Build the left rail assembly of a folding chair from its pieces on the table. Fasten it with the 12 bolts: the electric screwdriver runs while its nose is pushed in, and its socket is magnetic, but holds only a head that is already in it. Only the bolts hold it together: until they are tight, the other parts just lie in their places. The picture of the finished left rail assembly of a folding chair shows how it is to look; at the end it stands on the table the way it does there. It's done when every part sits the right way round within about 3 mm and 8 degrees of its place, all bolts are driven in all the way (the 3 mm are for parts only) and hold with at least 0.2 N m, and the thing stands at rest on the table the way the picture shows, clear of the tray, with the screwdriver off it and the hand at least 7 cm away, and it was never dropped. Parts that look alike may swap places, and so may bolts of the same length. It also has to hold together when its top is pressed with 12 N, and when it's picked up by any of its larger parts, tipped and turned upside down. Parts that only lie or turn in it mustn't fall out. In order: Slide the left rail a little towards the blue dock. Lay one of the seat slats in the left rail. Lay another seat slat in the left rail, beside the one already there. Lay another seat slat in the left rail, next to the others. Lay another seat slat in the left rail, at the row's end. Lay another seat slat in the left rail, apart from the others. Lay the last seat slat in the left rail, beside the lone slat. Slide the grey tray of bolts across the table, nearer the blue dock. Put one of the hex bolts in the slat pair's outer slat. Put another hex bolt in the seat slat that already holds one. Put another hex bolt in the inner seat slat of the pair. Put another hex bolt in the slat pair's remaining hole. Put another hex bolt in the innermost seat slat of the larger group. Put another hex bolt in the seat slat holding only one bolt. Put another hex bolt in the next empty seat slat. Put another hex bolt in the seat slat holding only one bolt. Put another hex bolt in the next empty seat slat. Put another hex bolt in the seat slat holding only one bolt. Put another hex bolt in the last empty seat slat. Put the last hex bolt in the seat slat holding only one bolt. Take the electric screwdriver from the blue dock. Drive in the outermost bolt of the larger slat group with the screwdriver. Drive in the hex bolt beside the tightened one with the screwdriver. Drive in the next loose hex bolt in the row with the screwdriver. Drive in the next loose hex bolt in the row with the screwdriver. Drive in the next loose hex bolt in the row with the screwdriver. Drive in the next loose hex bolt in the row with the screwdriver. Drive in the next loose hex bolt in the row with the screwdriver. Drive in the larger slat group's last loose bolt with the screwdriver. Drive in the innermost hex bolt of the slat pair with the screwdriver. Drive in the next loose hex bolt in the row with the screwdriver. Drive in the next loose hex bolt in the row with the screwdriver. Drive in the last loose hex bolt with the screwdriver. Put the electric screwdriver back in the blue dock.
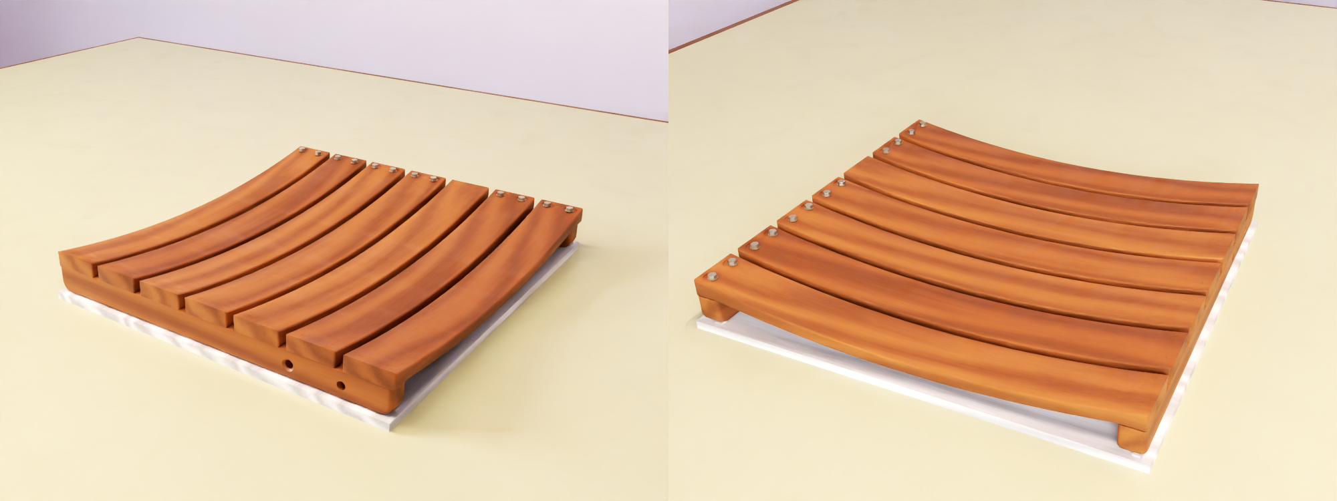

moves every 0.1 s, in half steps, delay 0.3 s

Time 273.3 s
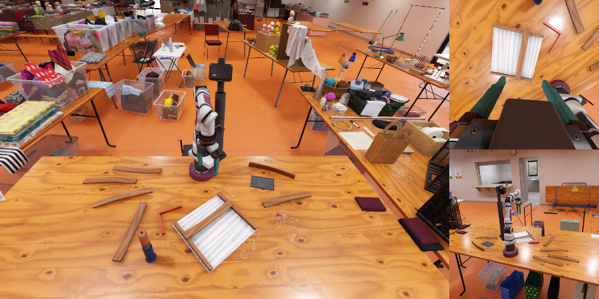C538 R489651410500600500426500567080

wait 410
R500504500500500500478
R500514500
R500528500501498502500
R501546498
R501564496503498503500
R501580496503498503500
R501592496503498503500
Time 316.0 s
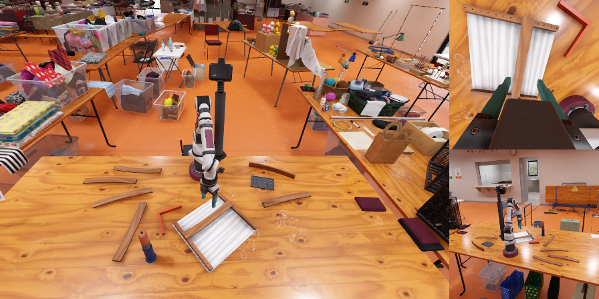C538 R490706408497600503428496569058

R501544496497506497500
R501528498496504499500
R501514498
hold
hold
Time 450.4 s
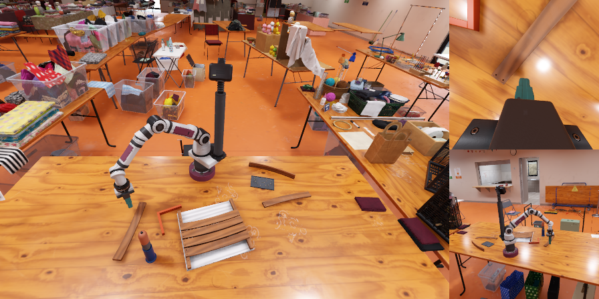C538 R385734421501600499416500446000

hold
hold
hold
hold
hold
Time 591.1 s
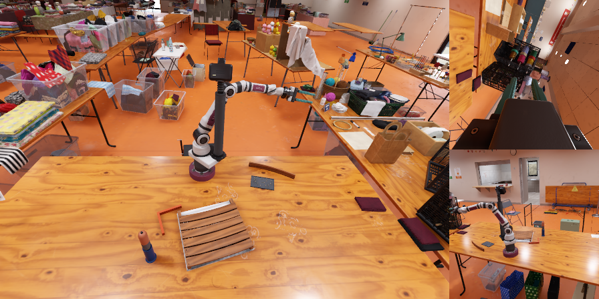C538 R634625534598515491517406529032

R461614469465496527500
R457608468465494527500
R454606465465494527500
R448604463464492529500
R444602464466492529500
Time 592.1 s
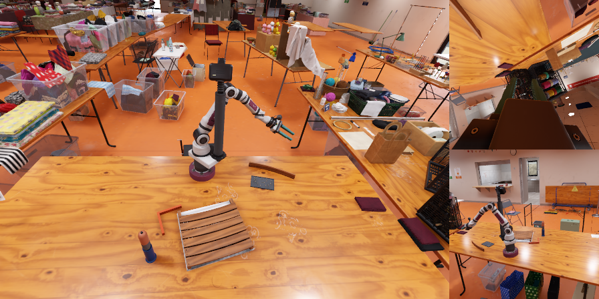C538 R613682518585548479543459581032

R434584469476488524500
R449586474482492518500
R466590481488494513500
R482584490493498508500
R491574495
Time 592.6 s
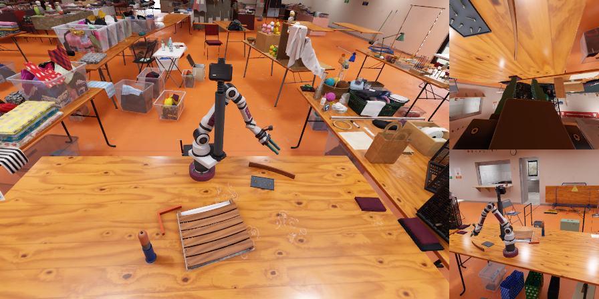C538 R594704509575561475538492592032

R498554499499500502500
R499536502
R499518502
hold
hold
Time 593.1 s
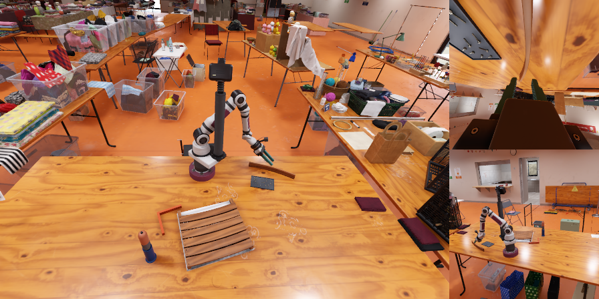C538 R589724506572564472536500593032

hold
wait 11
R500504500
R502512501
R502524501500498500500
R501536502
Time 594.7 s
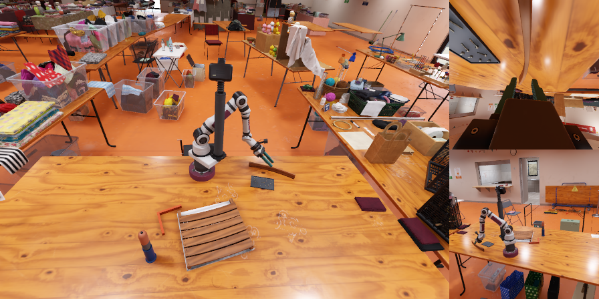C538 R589727506572564473536500593032

R501536502
R500526500
R500516500
hold
R500502500
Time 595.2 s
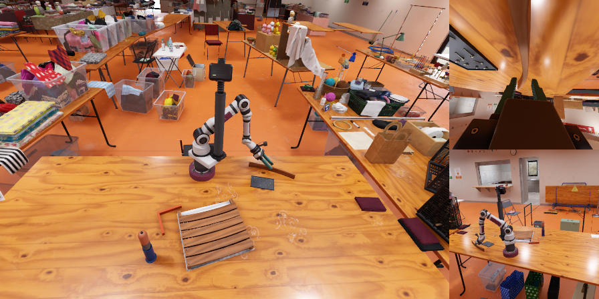C538 R590733507572564473535500594032

R500500500500500500468
hold
hold
hold
hold
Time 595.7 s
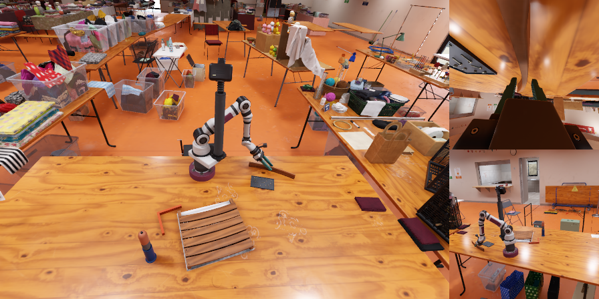C538 R590735507572564473535500594032

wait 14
R500496500
R500490500
R500476500
R501462498
R501444498
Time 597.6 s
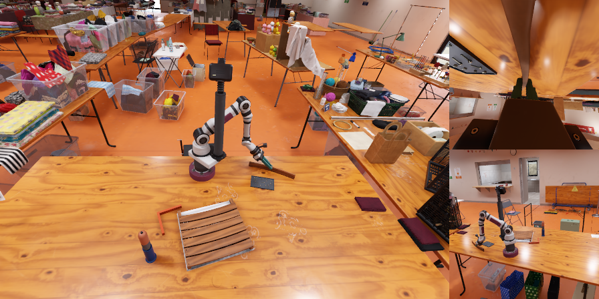C538 R590735507572564473535500594008

R501426502
R508410502501500498500
R515400500501500496500
R528398504501502490500
R545400512501504484500
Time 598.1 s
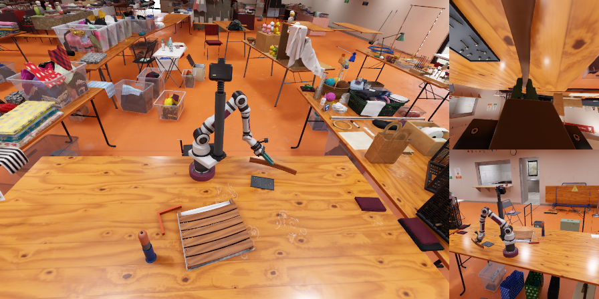C538 R590723507572564474534500594008

R562404517503506478500
R574406517504506474500
R576404517503506470500
R572400518504506468500
R566396516506506468500
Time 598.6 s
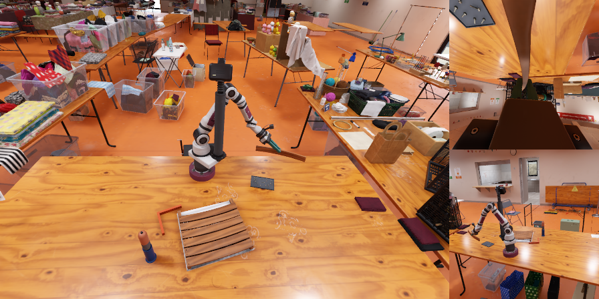C538 R599697509577557473537495593008

R562396515507506471500
R556392515507506471500
R550386515507508471500
R543382511507508469500
R539380510507508469500
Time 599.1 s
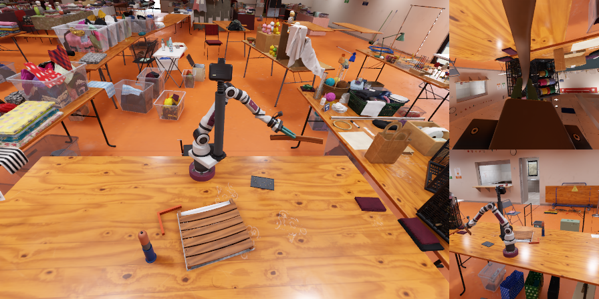C538 R619669513588536469540479589008

R534380506509508471500
R527382502511508472500
R516382501511508472500
R511378499511510472500
R503378497513508472500
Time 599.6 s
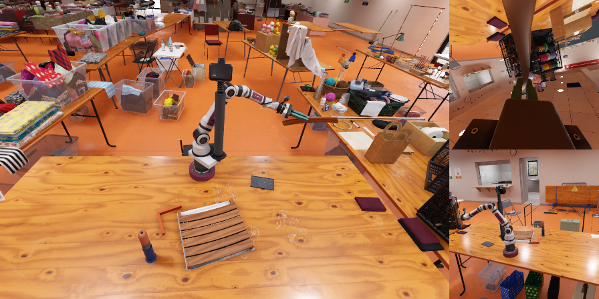C538 R629638515592516464539462584008

R494376494513508472500
R483378488513508472500
R474380484514506475500
R465384479514506475500
R460388475513506477500
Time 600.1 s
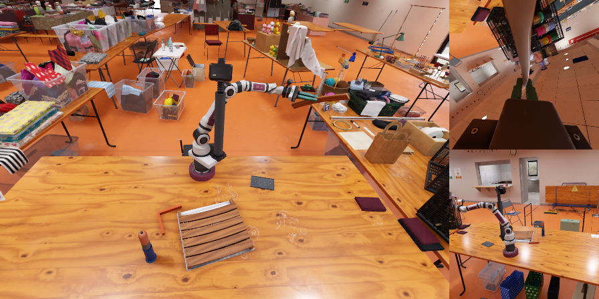C538 R630609515591501458535446576008

R454392473513504477500
R447396473513504479500
R442396472513504479500
R438398469513504479500
R437402468513504479500
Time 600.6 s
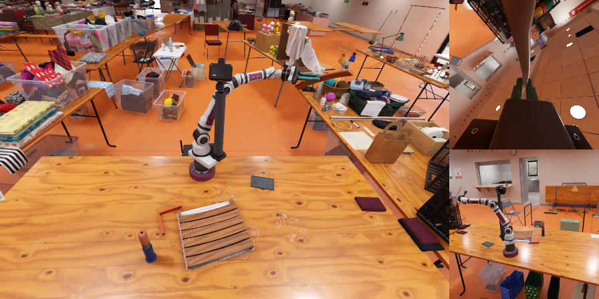C538 R620580509587488453526430566008

R433406465513504479500
R431410466513502479500
R427414465513502479500
R423420464513502479500
R420420461513502479500
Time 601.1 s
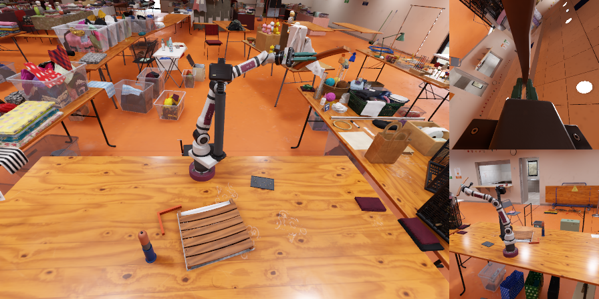C538 R604554501583478448514419556008

R417422458515502479500
R415426455515502479500
R413430455512502481500
R410432452512502481500
R407438449514504481500
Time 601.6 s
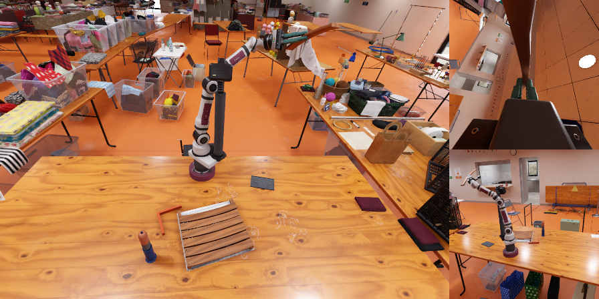C538 R583532491577470444499411545008

R406444444515504479500
R408452445512504481500
R405456442512506481500
R404464437512510483500
R404468431511514485500
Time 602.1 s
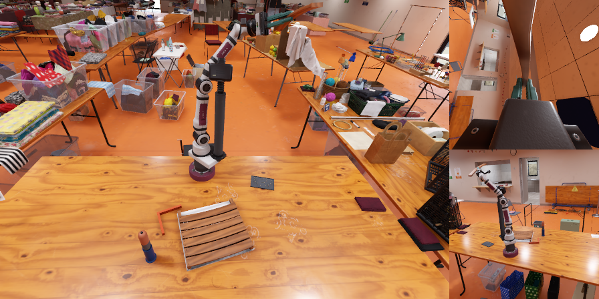C538 R557514476570465438482407533008

R404476425509522486500
R401482420506530487500
R402488418503538490500
R399490419504544495500
R396494422503550497500
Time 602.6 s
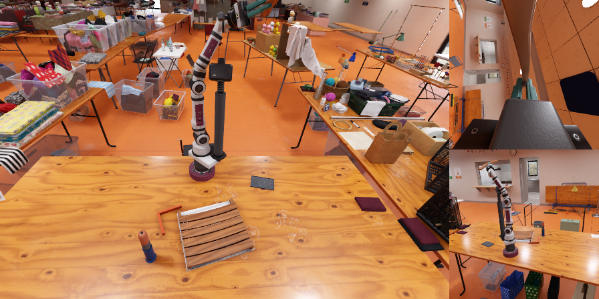C538 R534506460559462429473408527008

R391498427501554498500
R385500438500558500500
R382500449502558501500
R378500461502558501500
R375502470500558500500
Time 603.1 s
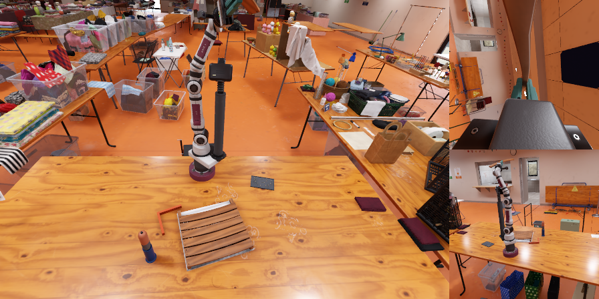C538 R507504440525460412480409535008

R373502484500560500500
R373504497501560498500
R373502511501558498500
R375502520502558501500
R376504529504560501500
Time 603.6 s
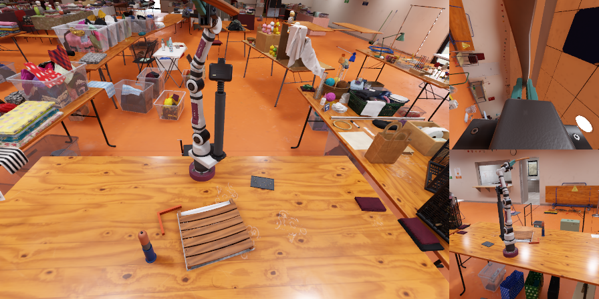C538 R475504431478460411500409541008

R379508534504560499500
R392514532506556500500
R409520524508550500500
R434520511510540501500
R456516501511526499500
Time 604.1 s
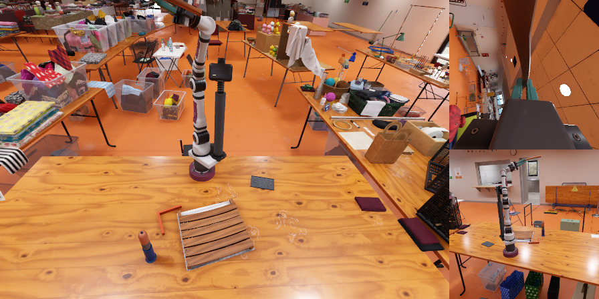C538 R442504437437461433520408534008

R478510497506514500500
hold
R499502498500502500500
hold
hold
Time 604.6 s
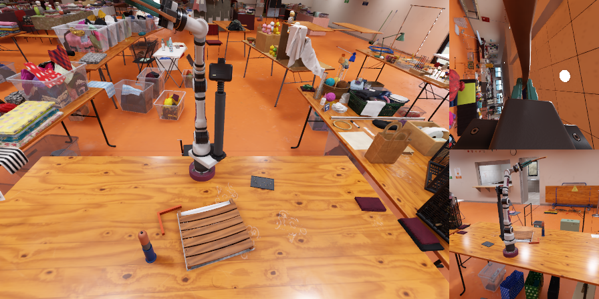C538 R427508441420464452530407520008

R499504496502500501500
R496512484506502500500
R493524469511506499500
R489538448517508499500
R485552433521508498500
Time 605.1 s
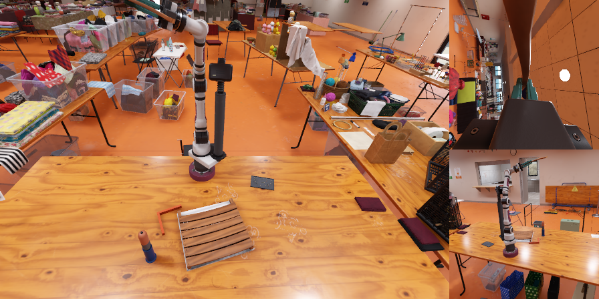C538 R427509440419465452530406519008

R485562418526508497500
R487570412530508497500
R488578410533508495500
R486582414531506495500
R488584417530504497500
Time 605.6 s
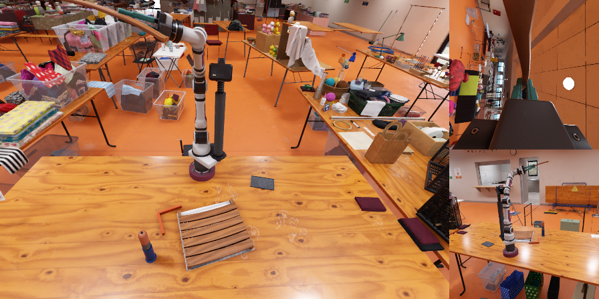C538 R423521423416475452529404499008

R487588419531504495500
R486592423531504495500
R487596427531504495500
R485600433529504494500
R483602438530506492500
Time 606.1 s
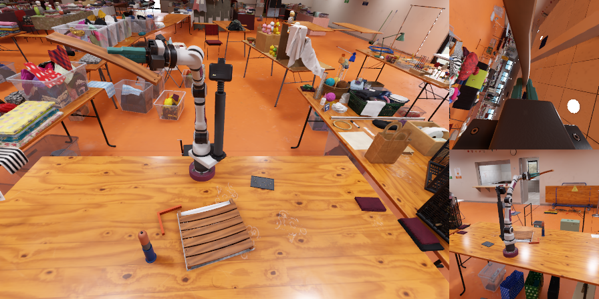C538 R420541403413490452526407473008

R484606443531506493500
R484608449531504493500
R482612457531504493500
R478614462531506493500
R478616470531508493500
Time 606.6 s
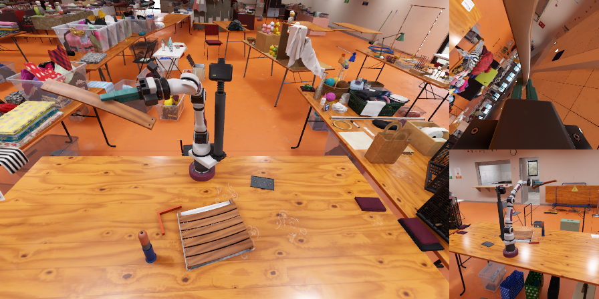C538 R416567386410507456519417448008

R478618477532508491500
R477618485532506491500
R476620495534508492500
R477618506535510490500
R477616520535510488500
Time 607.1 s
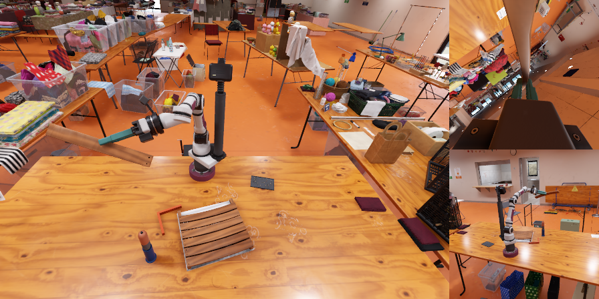C538 R411597376409524466511434425008

R476612537535512488500
R477606547535512488500
R479602556536514486500
R481600568536514486500
R484596579536516484500
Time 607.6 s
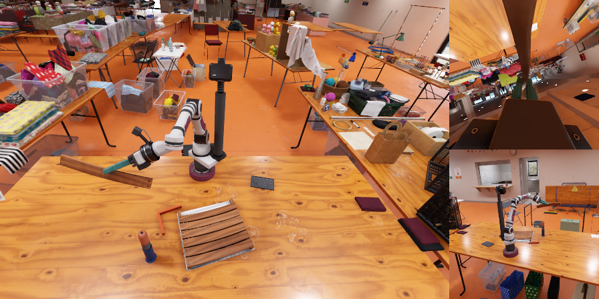C538 R404631380410541485498463407008

R488592586534516483500
R494586588534516483500
R499580594536516484500
R504576597537518482500
R507574600535518481500
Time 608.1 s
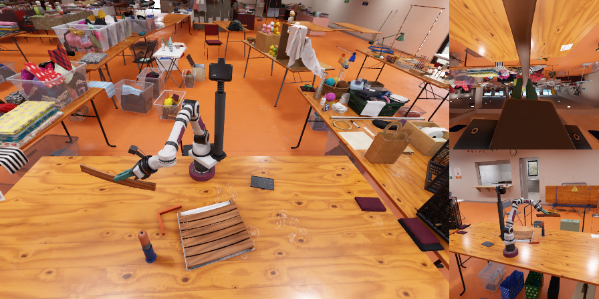C538 R399654397415552509485492401008

R510570605535518481500
R513562608535518481500
R521556609535518481500
R528550607535518481500
R532544608536520480500
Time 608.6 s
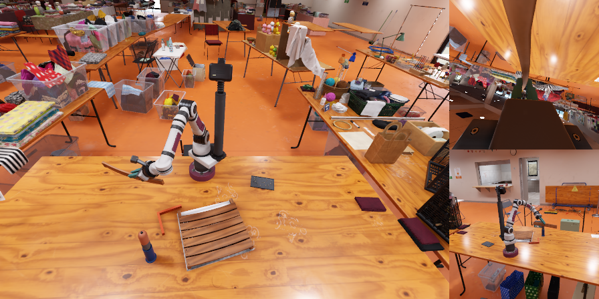C538 R400675423427557538473526407008

R532544600533518481500
R527550582526516485500
R520562558520512489500
R513578533511508493500
R505590516506504495500
